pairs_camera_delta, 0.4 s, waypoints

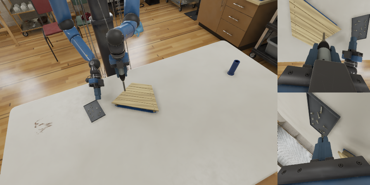R -262 35 1002, 12 99 -5, 42 0 91, 2. L -94 -103 860, 5 64 77, -98 16 -7, 33. Base. Camera 832, -6 -64 -76

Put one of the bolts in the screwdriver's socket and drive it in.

R: position x=+4 y=-4 z=-2 rotation rx=-10.2 ry=-25.1 rz=+3.0 grip=-2 | L: position x=+0 y=-1 z=-1 grip=-33 | base forward=+0 left=+0 turn_left=+0.0
